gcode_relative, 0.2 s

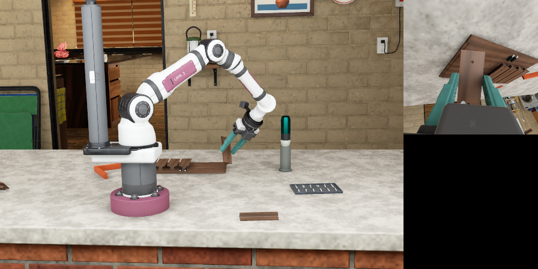R 405 -234 86, 41 55 -73, -52 80 31, 36. Camera -1460 -347 487, 98 11 -18, 11 -99 -2

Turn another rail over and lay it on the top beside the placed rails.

G91 G1 X9.1 Y15.7 Z-0.2 A-2.6 B6.6 C-2.3 S31.3
